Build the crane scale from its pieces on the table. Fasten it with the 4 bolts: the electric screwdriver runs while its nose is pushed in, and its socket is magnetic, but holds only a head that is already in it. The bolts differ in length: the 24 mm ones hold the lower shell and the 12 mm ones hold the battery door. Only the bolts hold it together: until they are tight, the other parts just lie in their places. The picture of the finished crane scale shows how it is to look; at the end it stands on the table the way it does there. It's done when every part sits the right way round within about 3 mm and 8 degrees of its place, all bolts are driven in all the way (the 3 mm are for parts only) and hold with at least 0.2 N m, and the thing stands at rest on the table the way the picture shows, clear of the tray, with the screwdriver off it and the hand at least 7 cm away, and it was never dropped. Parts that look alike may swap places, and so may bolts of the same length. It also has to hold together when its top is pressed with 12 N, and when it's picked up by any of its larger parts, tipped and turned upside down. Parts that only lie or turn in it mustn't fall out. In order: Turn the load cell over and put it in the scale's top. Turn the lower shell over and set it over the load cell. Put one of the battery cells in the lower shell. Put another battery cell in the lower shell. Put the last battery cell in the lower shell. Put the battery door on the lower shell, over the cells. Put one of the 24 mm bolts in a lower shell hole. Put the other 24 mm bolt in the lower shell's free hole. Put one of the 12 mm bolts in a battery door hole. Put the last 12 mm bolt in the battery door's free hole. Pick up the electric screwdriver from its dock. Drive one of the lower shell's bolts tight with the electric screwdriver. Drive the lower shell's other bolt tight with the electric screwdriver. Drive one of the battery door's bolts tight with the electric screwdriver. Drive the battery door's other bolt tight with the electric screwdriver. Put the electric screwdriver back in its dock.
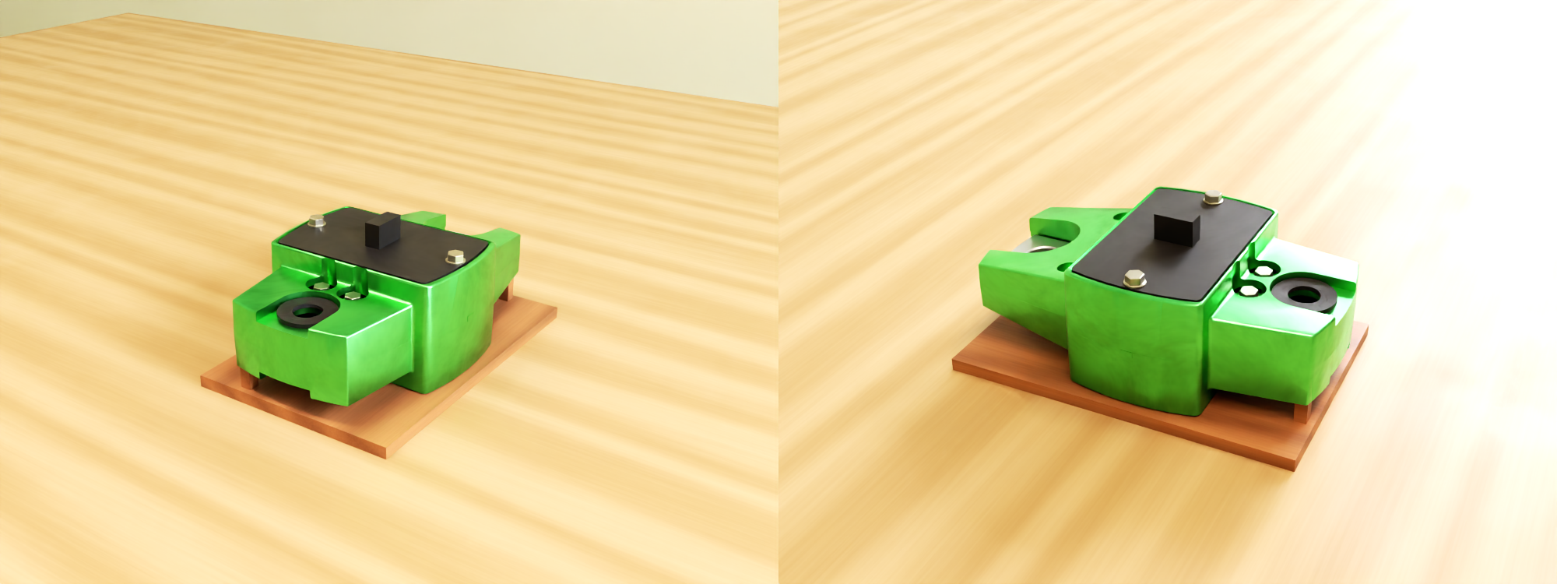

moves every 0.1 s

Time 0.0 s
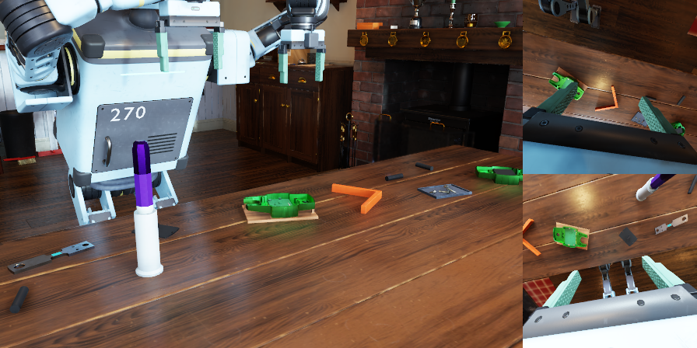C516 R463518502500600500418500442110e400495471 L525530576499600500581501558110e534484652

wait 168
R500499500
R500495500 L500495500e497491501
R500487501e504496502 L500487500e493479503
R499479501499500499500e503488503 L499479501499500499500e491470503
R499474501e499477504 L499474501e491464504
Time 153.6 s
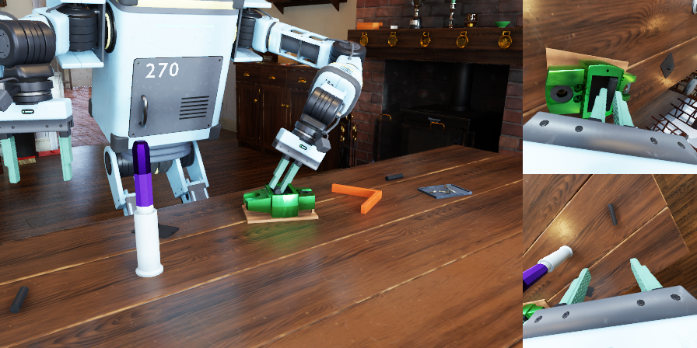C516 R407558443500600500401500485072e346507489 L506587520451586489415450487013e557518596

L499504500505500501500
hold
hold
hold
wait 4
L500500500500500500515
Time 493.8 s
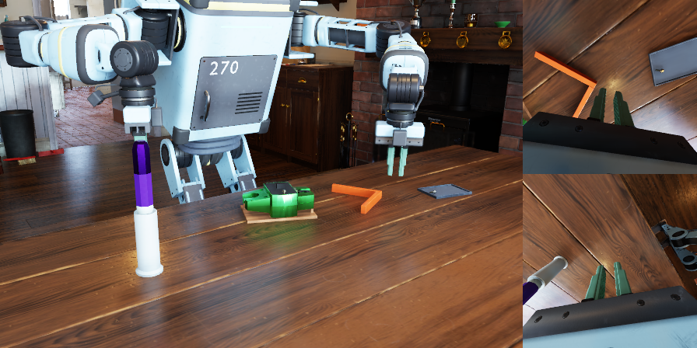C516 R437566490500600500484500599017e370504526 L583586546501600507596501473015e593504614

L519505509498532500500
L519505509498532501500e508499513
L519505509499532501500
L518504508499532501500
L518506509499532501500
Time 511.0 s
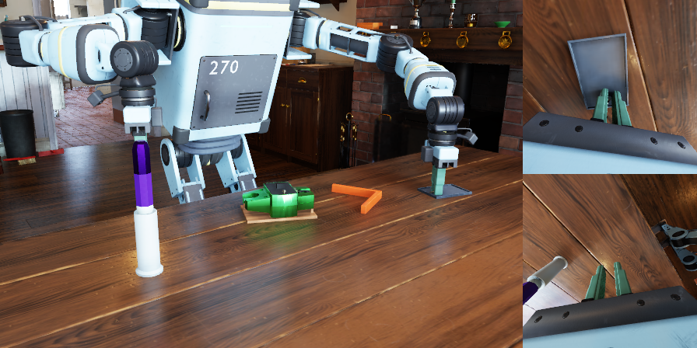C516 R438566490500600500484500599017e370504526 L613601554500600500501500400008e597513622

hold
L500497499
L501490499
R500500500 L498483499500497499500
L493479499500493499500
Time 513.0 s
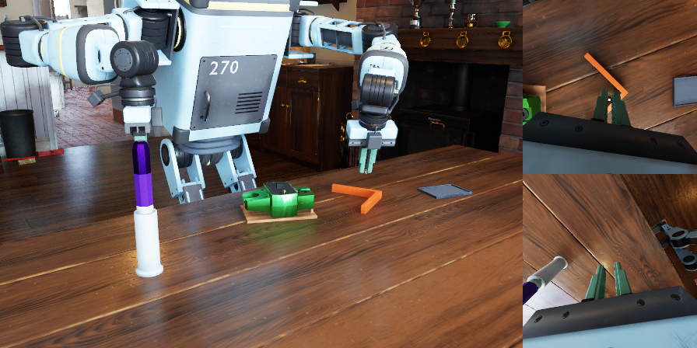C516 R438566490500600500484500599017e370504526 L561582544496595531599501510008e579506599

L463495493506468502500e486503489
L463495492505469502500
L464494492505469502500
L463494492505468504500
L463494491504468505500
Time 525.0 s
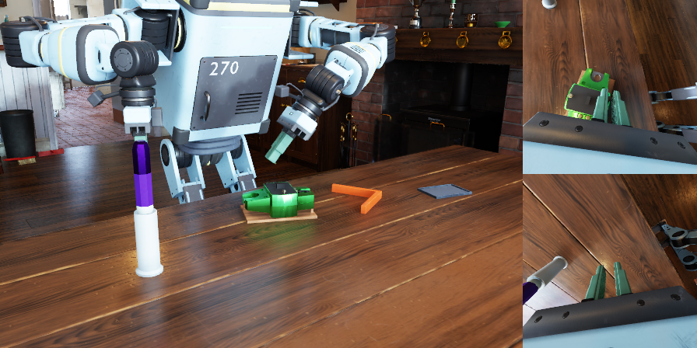C516 R438566490500600500484500599017e370505526 L503572529441579484473499596008e578506598

L501503500498500504500
L502505501497500509500
L502507501496500516500
L502509501494500521500
L502509501494500523500
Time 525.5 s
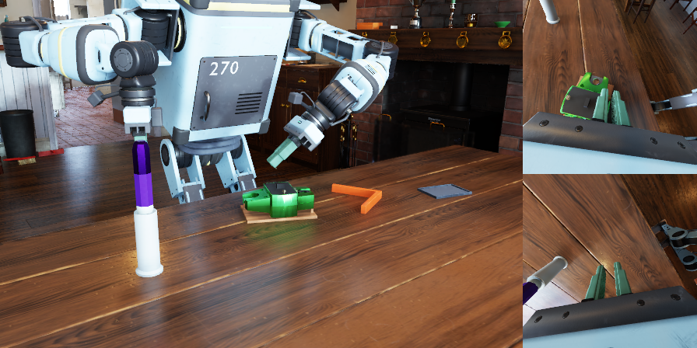C516 R438566490500600500484500599017e370505526 L503575529425563480474499596008e582521605

L503509501494500523500
L504509501493500522500
L504509501493499522500
L503509501495499518500
L501510502497500512500
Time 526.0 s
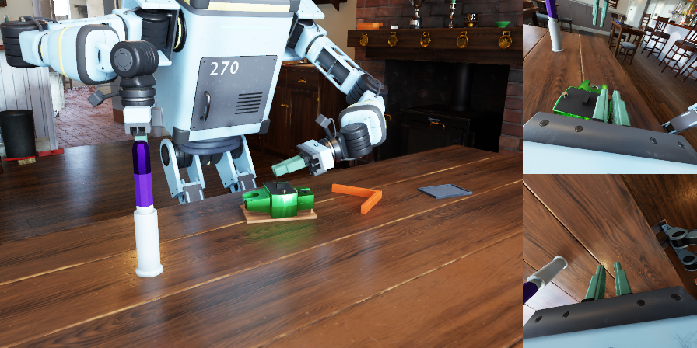C516 R438566490500600500484500599017e370505526 L506579530407527474473500596008e576545616

L500506501498500506500
hold
hold
hold
hold
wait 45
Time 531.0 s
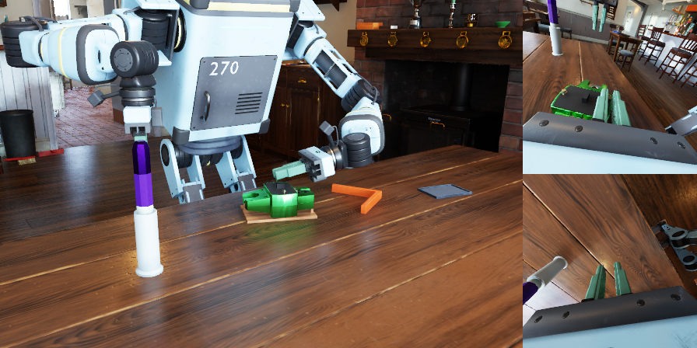C516 R438566490500600500484500599017e370505526 L506581530406521474473500596008e573548617

L500502500
L500503500
L500504500
L500504500
L500504500
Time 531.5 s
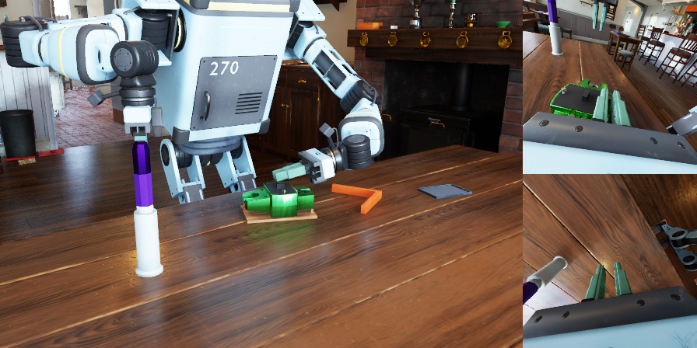C516 R438566490500600500484500599017e370505526 L506582530406521474473500596008e573548617

L500505500
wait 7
L500504500
L501503500
hold
hold
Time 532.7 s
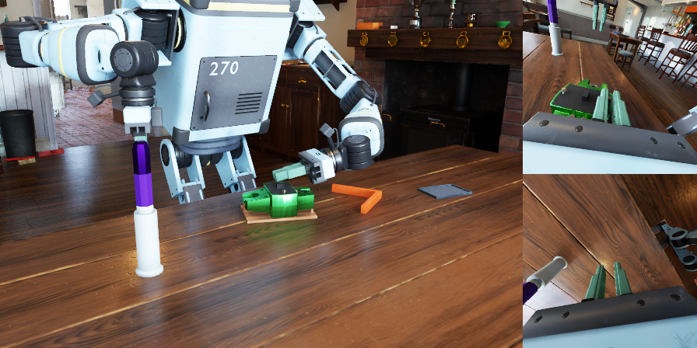C516 R437566490500600500484500599017e370505526 L506582530406521474473500596008e572548617

L501502501
L500502500
L501503501
hold
L501502500
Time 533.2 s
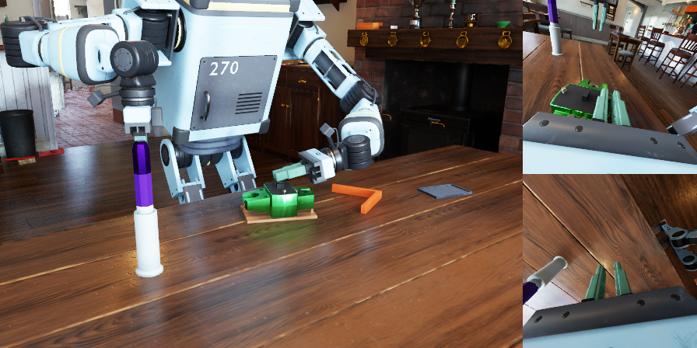C516 R437566490500600500484500599017e370505526 L506582530406521473473500596008e573548617

L502503500
L501503499
L500503499
hold
L499502500
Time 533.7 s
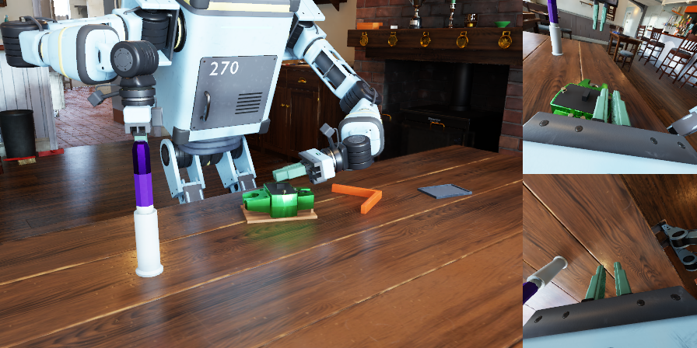C516 R438566490500600500484500599017e370505526 L506582530406521474473500596008e572548617

L498502501
L498503502
hold
L500501500
hold
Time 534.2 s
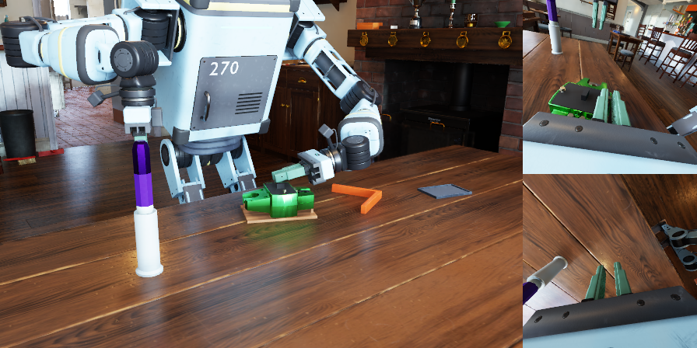C516 R438566490500600500484500599017e370505526 L505583530406521474473500596008e572549617

L501501500500500499500
L501502500
L500503500500500499500
L500503500
L500503500500500499500
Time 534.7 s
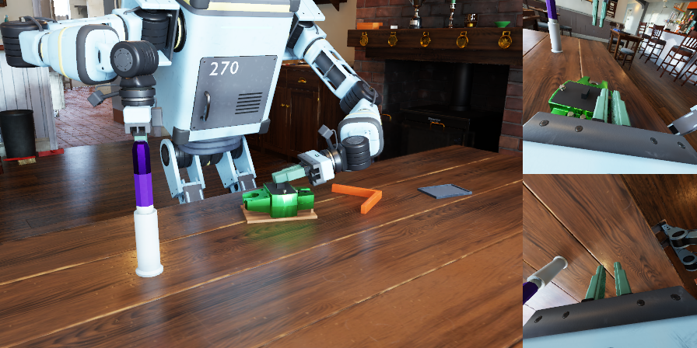C516 R438566490500600500484500599017e370505526 L506584530406523474473500596008e572549617

L500503500
L500503500501499499500
L500504500501499498500
hold
hold
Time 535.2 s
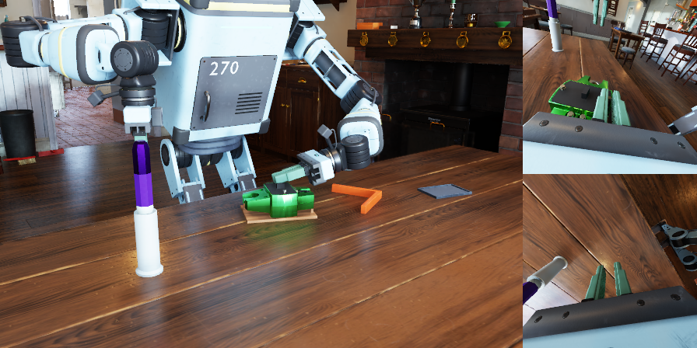C516 R438566490500600500484500599017e370505526 L505584530407524473472500596008e573548617

L501503500
hold
hold
L500500500500500500500
hold
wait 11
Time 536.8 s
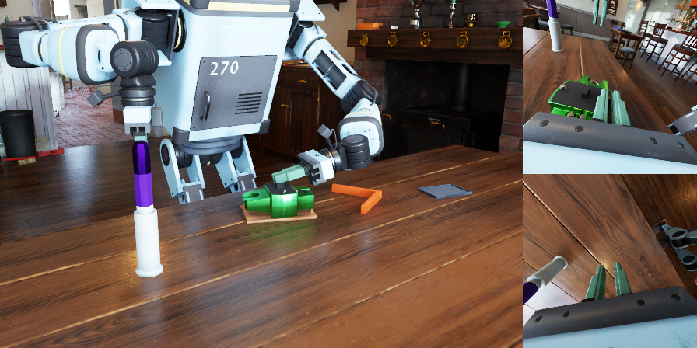C516 R438566490500600500484500599017e370505526 L505584530407524473472500596008e573548617

hold
hold
hold
hold
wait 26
L500500500500500500514
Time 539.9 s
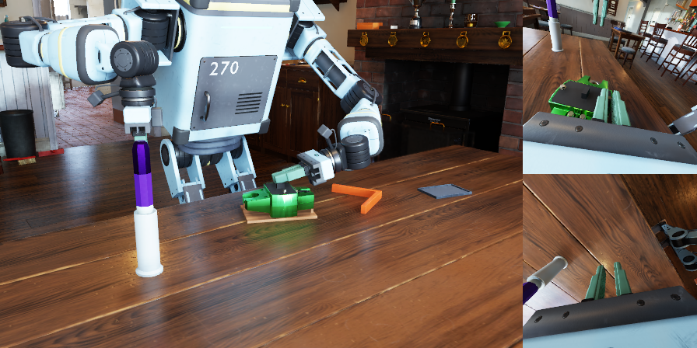C516 R438566490500600500484500599017e370505526 L505584530407524473472500596008e573548617

L500500500500500500508
hold
hold
L501498500
L503491501500500499500
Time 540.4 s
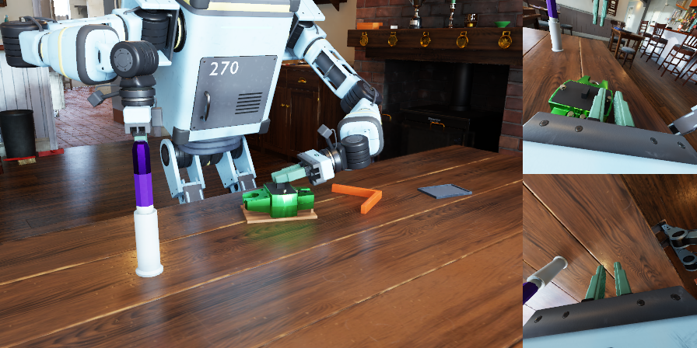C516 R438566490500600500484500599017e370505526 L506584530407524473472500596016e573548617

L506485502501500495500
L511484504504500488500
L516484506506500482500
L518483506507500479500
L517486505506500481500
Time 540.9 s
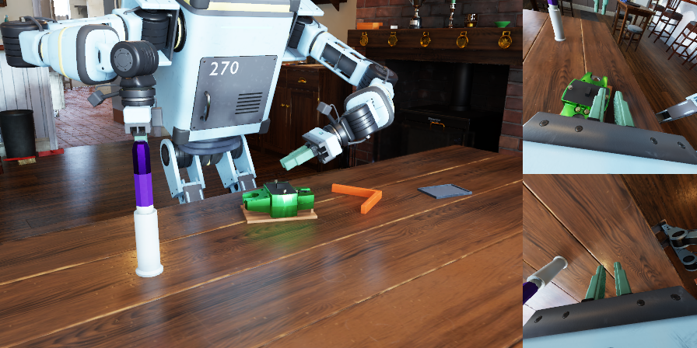C516 R438566490500600500484500599017e370505526 L512575533416548476472500596016e585533616

L510493502503500489500
hold
hold
L500499500
R500500500
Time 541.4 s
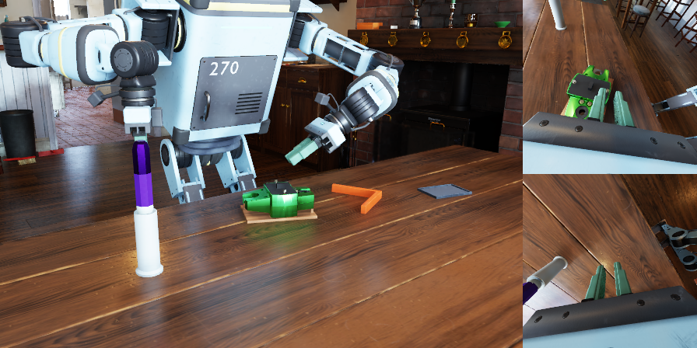C516 R438566490500600500484500599017e370505526 L515573533421557477472500596016e588527615

hold
hold
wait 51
R500498498500497501540
R501495494500491502540
R503491488499484504540
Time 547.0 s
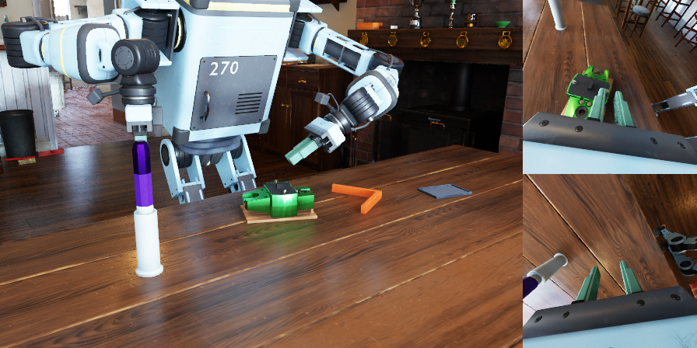C516 R438565488498600500475500597044e371505525 L515573533421557477472500596016e588527615

R504487482497477506527
R504484479496473507500
R504485479496472507500
R505485479495472507500
R505484478494472506500
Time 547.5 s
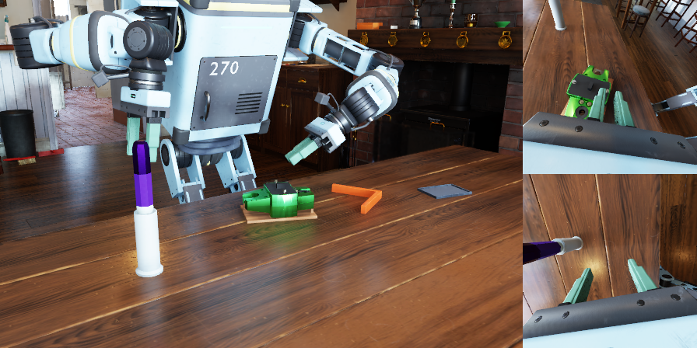C516 R440557477488599488431500572064e378505520 L515573533421557477472500596016e588527615

R505484478494472505500
R506484478494471505500
R506484478493471504500
R507484477492472503500
R507484478492472502500
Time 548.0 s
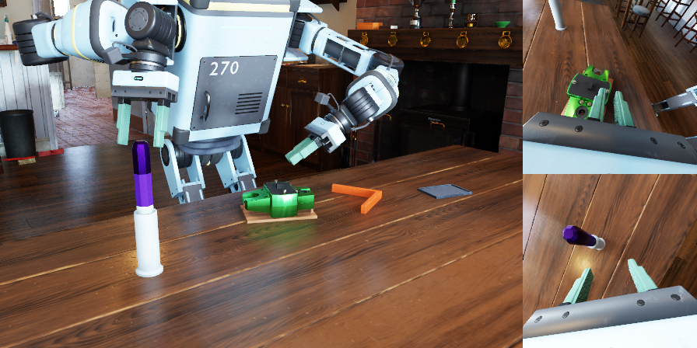C516 R444548465492595470403500526064e381504518 L515573533421557477472500596016e588527615

R508483478492472502500
R507484480492475501500e496493502
R506487484494478500500
R504491488496484500500
R502496492497491500500
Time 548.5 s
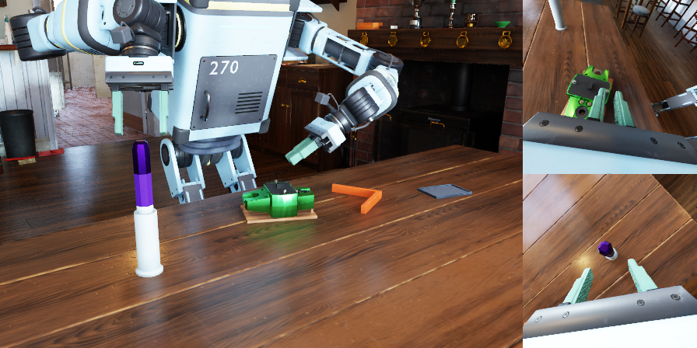C516 R447541456505591459401500487064e379501519 L515573533421557477472500596016e587527615

R502498496498495499500
hold
hold
hold
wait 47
R500500500501500500496
